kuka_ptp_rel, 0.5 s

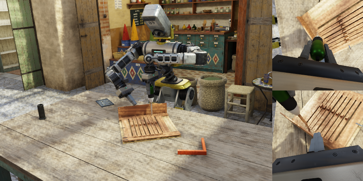R joints 58 18 -61 77 -93 65 -45, 500 57 102, 0 71 -70, 100 0 0, 0. L joints 93 39 -89 101 93 -92 -29, 448 149 176, 1 0 -100, 100 -1 1, 36. Torso joints 364. Base. Camera 1705 1019 677, -75 -59 -30, -60 80 -6

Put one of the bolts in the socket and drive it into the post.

L: PTP_REL {A1 -0.12, A2 1.17, A3 0.08, A4 1.20, A5 -0.07, A6 -0.01, A7 0.03}
L: GRIP(25.7)
